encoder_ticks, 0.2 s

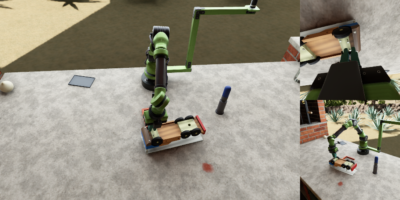R joints 0 36 -6 80 -29 87 -39, 457 -55 885, -17 -11 -98, 19 -98 8, 11. Camera 1060 -115 1685, -70 6 -71, 7 100 1
2043,2459,1981,2960,1714,3038,1599,11

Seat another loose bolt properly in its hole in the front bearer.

2043,2458,1981,2959,1712,3042,1597,11
